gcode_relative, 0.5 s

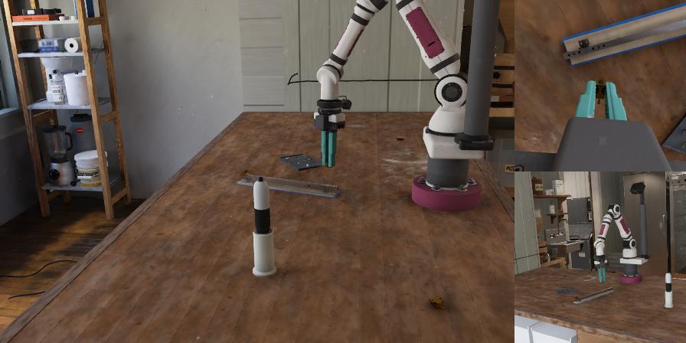R 309 -60 80, 1 4 -100, 80 -60 -1, 11. Camera 206 1356 516, 20 -93 -31, -98 -20 -4

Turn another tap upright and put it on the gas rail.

G91 G1 X-11.7 Y35.3 Z-4.3 A1.0 B-1.4 C15.6 S7.0
